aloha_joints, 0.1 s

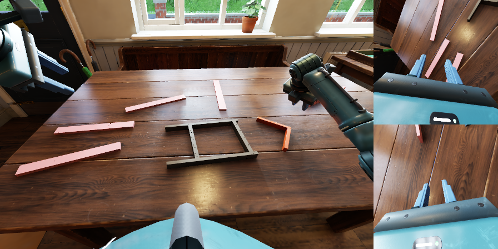R joints 63 40 -42 71 24 -99 70, 612 -457 93, 27 -50 -82, -88 -47 0, 32. L joints 89 74 -55 123 -97 88 -22, 453 298 275, 64 -10 -76, -73 -38 -57, 48. Torso joints 260. Base. Head 0 42. Camera 114 -1 434, 74 0 -67, 0 -100 0
[1.562, 1.288, -0.964, 2.151, -1.692, 1.528, -0.383, 0.43, 1.096, 0.695, -0.727, 1.237, 0.423, -1.734, 1.219, 0.29, 0.260, 0.000, 0.000, 0.000, 0.000, 0.732]

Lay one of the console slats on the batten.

[1.562, 1.284, -0.965, 2.149, -1.694, 1.530, -0.382, 0.43, 1.096, 0.694, -0.728, 1.233, 0.422, -1.731, 1.218, 0.29, 0.260, 0.019, -0.034, 0.000, 0.000, 0.735]
